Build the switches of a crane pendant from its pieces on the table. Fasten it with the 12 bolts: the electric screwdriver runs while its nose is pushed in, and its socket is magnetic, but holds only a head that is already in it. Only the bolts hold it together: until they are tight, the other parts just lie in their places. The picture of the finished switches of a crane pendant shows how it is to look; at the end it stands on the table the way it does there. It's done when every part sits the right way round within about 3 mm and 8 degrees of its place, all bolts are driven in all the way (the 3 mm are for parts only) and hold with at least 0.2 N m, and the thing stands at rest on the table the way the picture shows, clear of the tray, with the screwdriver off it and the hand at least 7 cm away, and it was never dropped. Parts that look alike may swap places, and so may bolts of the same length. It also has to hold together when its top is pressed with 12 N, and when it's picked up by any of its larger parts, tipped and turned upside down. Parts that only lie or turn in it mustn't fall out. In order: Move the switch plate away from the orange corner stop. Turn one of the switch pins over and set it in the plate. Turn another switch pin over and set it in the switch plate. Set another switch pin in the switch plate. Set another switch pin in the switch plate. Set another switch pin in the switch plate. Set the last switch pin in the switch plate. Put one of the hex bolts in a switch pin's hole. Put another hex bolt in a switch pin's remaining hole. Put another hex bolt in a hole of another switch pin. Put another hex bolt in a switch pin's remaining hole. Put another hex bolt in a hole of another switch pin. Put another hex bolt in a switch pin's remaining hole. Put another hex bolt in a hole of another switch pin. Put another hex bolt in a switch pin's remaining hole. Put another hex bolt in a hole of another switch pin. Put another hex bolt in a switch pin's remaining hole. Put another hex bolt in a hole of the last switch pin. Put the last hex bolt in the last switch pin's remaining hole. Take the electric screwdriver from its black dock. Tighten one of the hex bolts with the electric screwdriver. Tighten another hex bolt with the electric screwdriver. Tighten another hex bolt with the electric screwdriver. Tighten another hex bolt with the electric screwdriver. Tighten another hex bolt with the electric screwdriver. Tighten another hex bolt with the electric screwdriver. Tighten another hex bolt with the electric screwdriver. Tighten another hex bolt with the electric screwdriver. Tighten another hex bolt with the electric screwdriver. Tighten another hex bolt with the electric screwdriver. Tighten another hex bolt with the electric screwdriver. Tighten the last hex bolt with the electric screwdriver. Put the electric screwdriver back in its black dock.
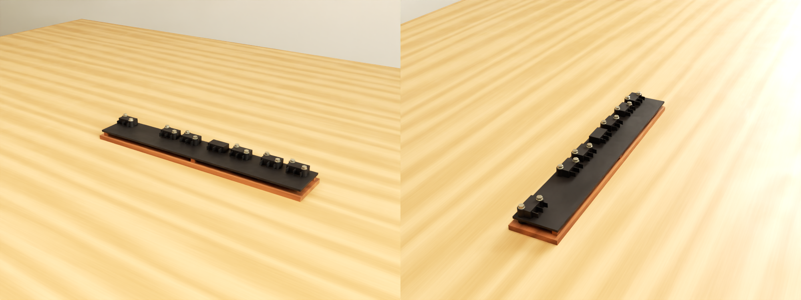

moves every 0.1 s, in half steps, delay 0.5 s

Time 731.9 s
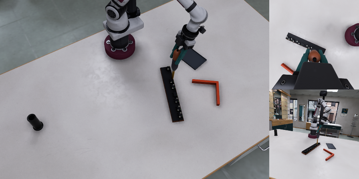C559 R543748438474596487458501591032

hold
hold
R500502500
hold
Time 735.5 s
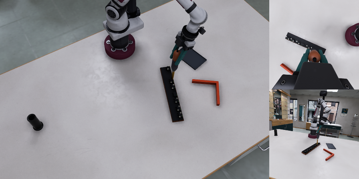C559 R543750438474596487458501591032

R498506500
hold
R500506498
hold
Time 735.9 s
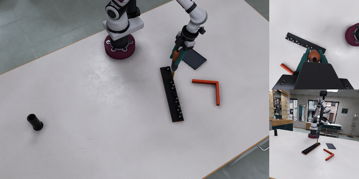C559 R543750438474596487458501591032

R500506500
R498506500
hold
hold
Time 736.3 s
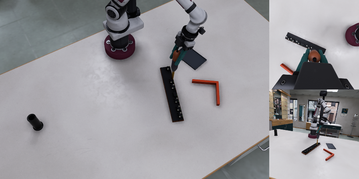C559 R543750439475596487458501591032

R500508500
hold
hold
hold
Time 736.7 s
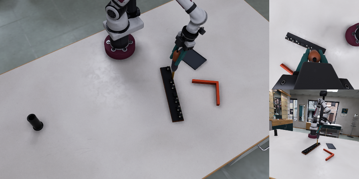C559 R543750438475596487458501591032

hold
hold
hold
R498506498
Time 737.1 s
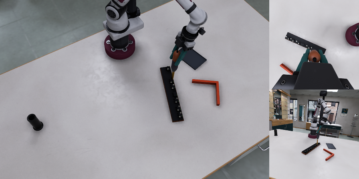C559 R543750438474596487458501591032

hold
R498508500
R500506500
hold
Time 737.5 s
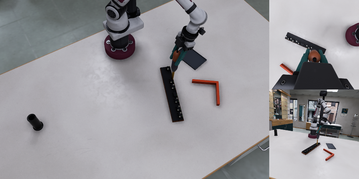C559 R543750438474596487458501591032

hold
R498508500
hold
hold
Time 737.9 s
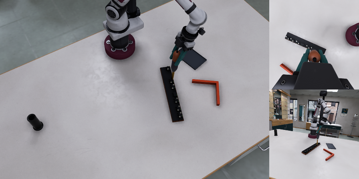C559 R543751438475596487458501591032

hold
hold
hold
hold
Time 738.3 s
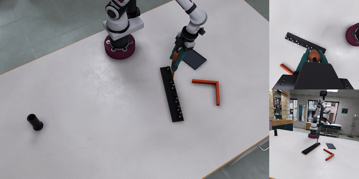C559 R543751439475596487458501591032

R500508498
hold
R498506500
R498506500
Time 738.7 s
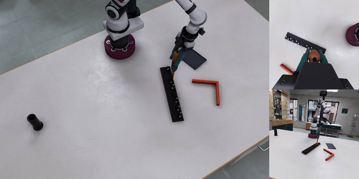C559 R543751439475596487458501591032

hold
hold
R498508498
hold
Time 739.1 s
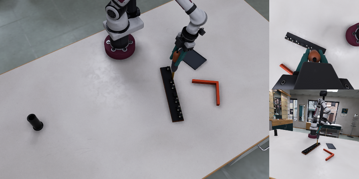C559 R543751438474596487458501591032

hold
hold
hold
hold
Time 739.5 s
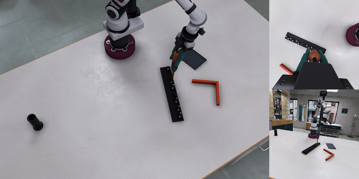C559 R543751438475596487458501591032

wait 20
R500504498500500502500
R503500493502500502500
R503500485507500503500
R503500477513502501500
R501502469517500502500
R502506465519500502500
R502506463519500502500
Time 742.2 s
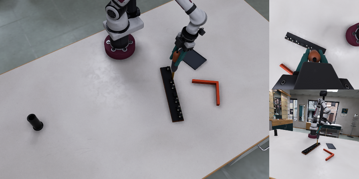C559 R543751438474596488458500591032

R504506460519500502500
R504508460519500502500
R504510462521500504500
R503512467521500504500
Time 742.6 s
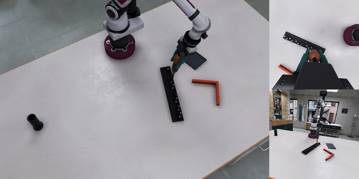C559 R544750433472596501458487590032

R503512469519500504500
R502510473517500502500
R504510481515500501500
R502502489
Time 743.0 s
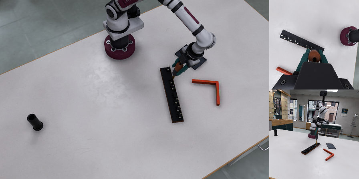C559 R544751425470594518459470586031

R502492500
R499476513496500499500
R494466530489498498500
R491460553477500497500
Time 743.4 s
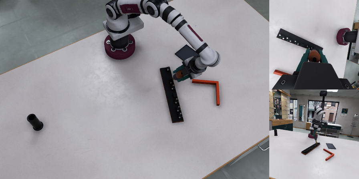C559 R545753419468589532460457581032

R490460578469500497500
R486462593464500496500
R481466600464502494500
R480474595466502493500
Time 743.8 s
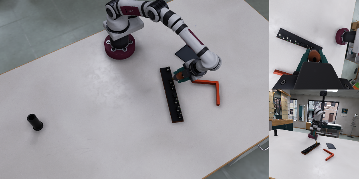C559 R545751420468590531459457581032

R484484583471502496500
R489488562479502498500
R494492536489502498500
R497496515
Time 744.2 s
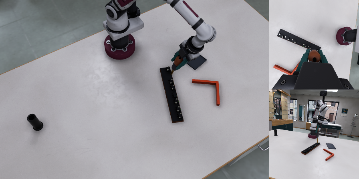C559 R542744437471595507458481589032

R499498504500500500500
hold
hold
hold
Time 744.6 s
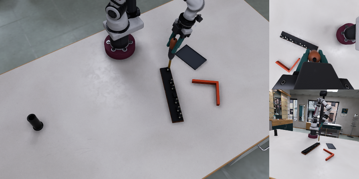C559 R539742452474596487458501591032

hold
hold
hold
hold
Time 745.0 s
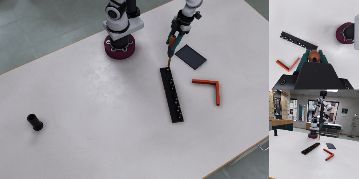C559 R539742453474596487458501591032

hold
hold
hold
hold
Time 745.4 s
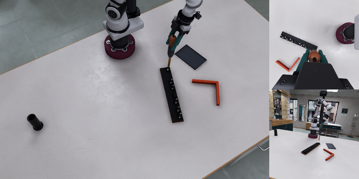C559 R539742453474596487458501591032

hold
hold
hold
hold
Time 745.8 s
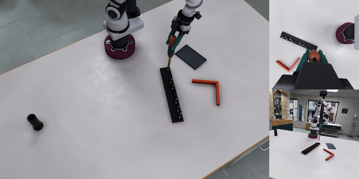C559 R539742453474596487458501591032

hold
hold
hold
hold
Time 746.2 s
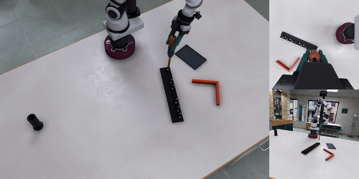C559 R539742453474596487458501591032

hold
hold
R500512498
R499526496
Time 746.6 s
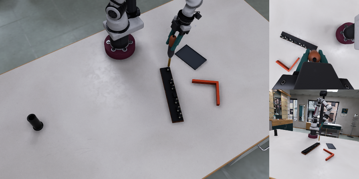C559 R539742453474596487458501591032

R499520496
R500506498
R500502500
R500502500
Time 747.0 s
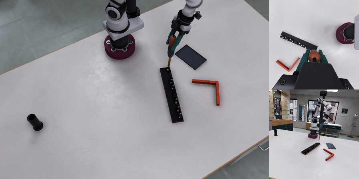C559 R539742453474596487458501591032

hold
R500500500
R500502500
R500502500
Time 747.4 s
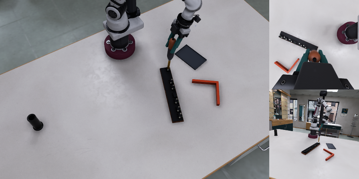C559 R538746452474596487459501591032

R500502500
hold
R500502500
hold
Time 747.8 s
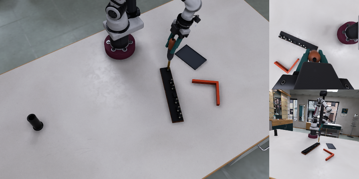C559 R538746452474596487459501591032

R500502500
hold
R500502500
hold
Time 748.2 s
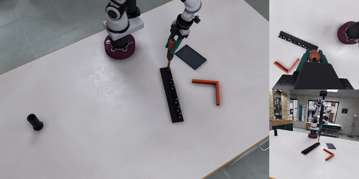C559 R538747452474596487458501591032

R500500500
R500502500
hold
R500504500
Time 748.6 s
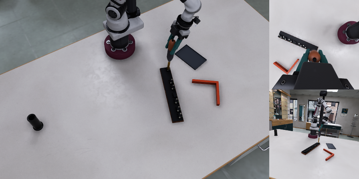C559 R538748452474596487459501591032

hold
hold
R500502500
R500504500
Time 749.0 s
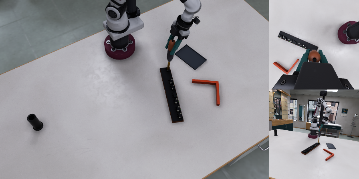C559 R538748452474596487459501591032

hold
hold
hold
R498504500
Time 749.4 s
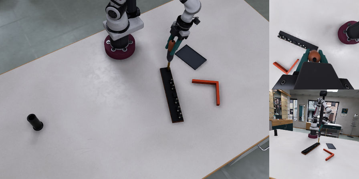C559 R538749452474596487459501591032

hold
hold
hold
hold
hold
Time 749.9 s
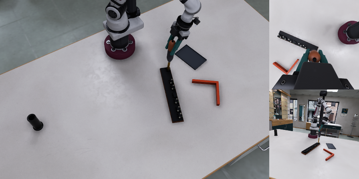C559 R538749452474596487458501591032

hold
R500504500
hold
hold
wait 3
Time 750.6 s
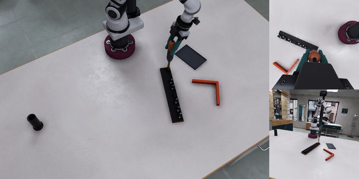C559 R538749452474596487458501591032

hold
R500504500
hold
hold
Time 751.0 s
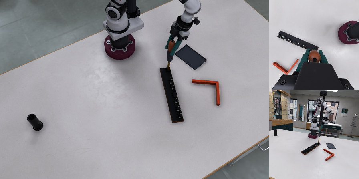C559 R538749452474596487458501591032

hold
hold
hold
hold
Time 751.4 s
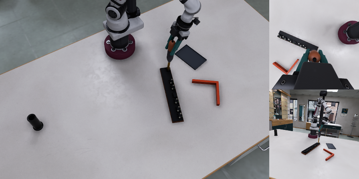C559 R538749452474596487458501591032

hold
hold
hold
hold
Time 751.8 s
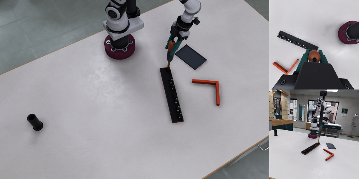C559 R538749452474596487458501591032

hold
hold
hold
hold
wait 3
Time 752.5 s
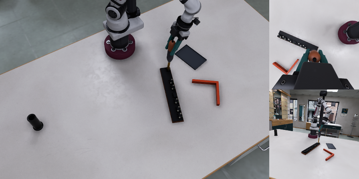C559 R538749452474596487458501591032

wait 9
R498504500
hold
hold
hold
R500504500
hold
hold
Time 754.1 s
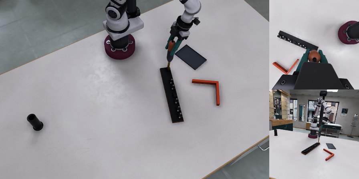C559 R538749452474596487458501591032

hold
hold
hold
R500504500
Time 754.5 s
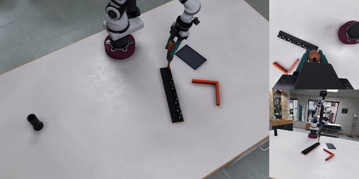C559 R538749452474596487458501591032

hold
hold
hold
hold
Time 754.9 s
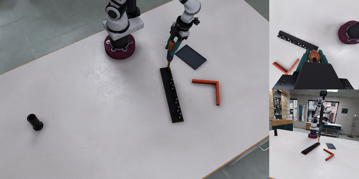C559 R538749452474596487458501591032

hold
hold
R498504500
R498506500
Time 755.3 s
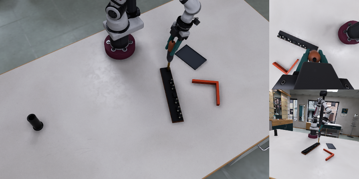C559 R538749452474596487458501591032

R500508500
R500508500
R500508500
R498508500
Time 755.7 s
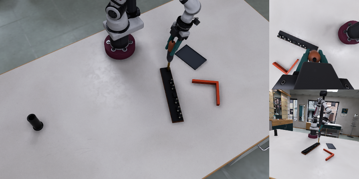C559 R538749452474596487458501591032

R498508500
R500510500
hold
hold
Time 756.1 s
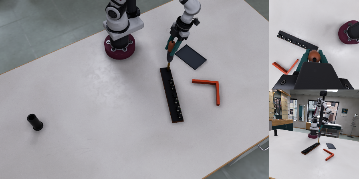C559 R538750452474596487458501591032

hold
hold
hold
hold
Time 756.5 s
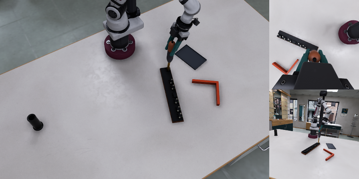C559 R538750452474596487458501591032

hold
hold
R498510500
hold
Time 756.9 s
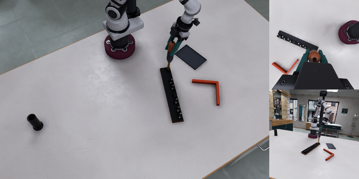C559 R538750452474596487458501591032

hold
hold
hold
R498510498
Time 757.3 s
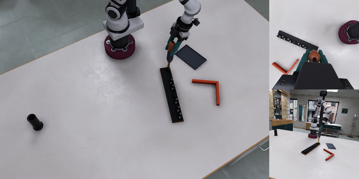C559 R538751452474596487458501591032

hold
hold
hold
R498510500
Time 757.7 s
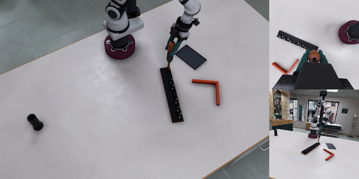C559 R538751452474596487458501591032

hold
hold
hold
R498510500
